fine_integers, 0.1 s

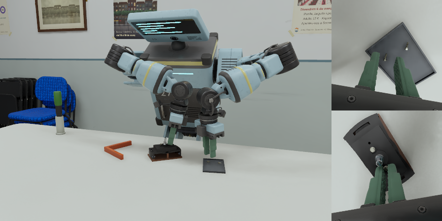R 437 58 63, 3 -21 -98, -96 -28 3, 6. L 459 218 41, -7 6 -100, 65 76 0, 24. Base. Camera 1408 363 397, -93 -31 -20, -32 95 0
43743,5843,6340,23877,-17925,2309,608,45859,21846,4147,-10526,-28662,-430,2396,0,0,0

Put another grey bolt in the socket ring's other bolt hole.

43742,5843,6346,23876,-17927,2306,2108,45839,21858,4132,-10524,-28663,-435,2396,3,-9,1
